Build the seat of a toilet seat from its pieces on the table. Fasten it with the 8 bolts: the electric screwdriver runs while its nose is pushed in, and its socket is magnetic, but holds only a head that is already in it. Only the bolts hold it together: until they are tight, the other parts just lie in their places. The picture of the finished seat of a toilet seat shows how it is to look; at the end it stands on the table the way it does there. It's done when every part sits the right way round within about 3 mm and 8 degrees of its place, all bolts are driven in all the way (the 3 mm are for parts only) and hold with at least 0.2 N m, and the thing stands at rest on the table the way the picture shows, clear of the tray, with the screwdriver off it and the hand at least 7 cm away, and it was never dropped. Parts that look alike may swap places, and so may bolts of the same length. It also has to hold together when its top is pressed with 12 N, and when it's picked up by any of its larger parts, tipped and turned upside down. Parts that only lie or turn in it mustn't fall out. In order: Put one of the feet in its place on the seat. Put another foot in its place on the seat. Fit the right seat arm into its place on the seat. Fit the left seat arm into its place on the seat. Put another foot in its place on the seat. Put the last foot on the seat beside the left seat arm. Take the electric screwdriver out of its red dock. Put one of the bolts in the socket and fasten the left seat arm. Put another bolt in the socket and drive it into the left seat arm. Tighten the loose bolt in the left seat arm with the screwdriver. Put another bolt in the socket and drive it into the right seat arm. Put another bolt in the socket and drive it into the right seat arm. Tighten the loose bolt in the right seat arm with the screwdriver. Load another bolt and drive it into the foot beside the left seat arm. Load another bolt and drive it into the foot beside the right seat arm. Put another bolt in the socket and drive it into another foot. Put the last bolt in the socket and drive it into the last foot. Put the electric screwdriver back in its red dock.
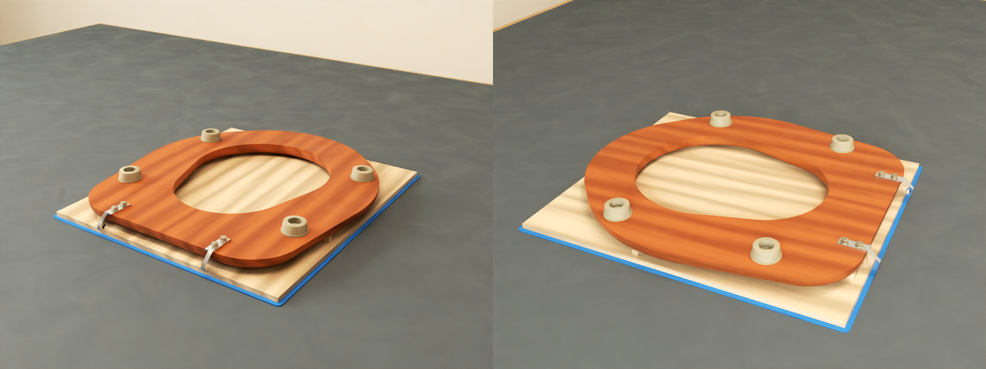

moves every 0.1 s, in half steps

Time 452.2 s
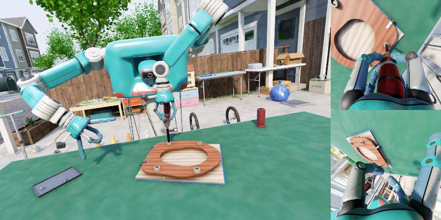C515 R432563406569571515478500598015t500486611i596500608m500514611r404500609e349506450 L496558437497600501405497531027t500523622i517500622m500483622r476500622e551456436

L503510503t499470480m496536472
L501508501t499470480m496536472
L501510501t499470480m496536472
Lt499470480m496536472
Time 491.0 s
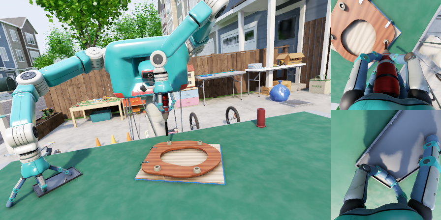C515 R380596384503600501574499433000t500494610i592500612m500506610r407500611e356503441 L495548438498600501405498531024t500519621i518500622m500482622r481500622e552449438

Ri495500504r503500502 Li464498472r536498471
Rt500503498i495500504m500494497r504500503 Li464498472r536498471
R497498503t500504498i495500504m500493496r504500503 Li464498472r536498471
R497494503t500504497i494500504m500493495r504500503 Li464498472r536498471
R500490503t500505497m500493495r505500504 Li464498472r536498471
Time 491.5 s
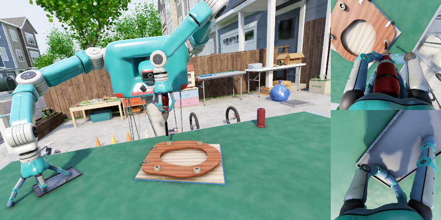C515 R380596384503600501574499433000t500494610i589500614m500505610r409500613e356503441 L495548438498600501405498531024t500519621i518500622m500482622r481500622e552449438

R500482503i494500504m500493495r506500504 Li464498472r536498471
R501470501i494500504r506500504 Li464498472r536498471
R501462501i494500503r506500503 Li464498472r536498471
R499460501i496500502r505500503 Li464498472r536498471
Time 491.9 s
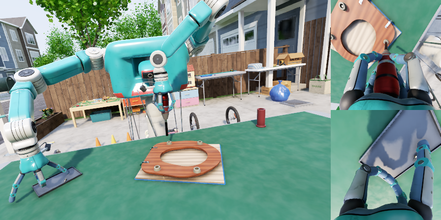C515 R380591384503600501574499433000t500495610i582500619m500505610r416500617e354500442 L495548438499600501405498531024t500519621i518500622m500482622r481500622e552449438

R499462501i497500501r504500503 Li464498472r536498471
R499470501i496500502r503500502 Li464498472r536498471
R500478500t500502498i497500501m500495497r504500502 Li464498472r536498471
Ri501500499r501500501e501488496 Li464498472r536498471
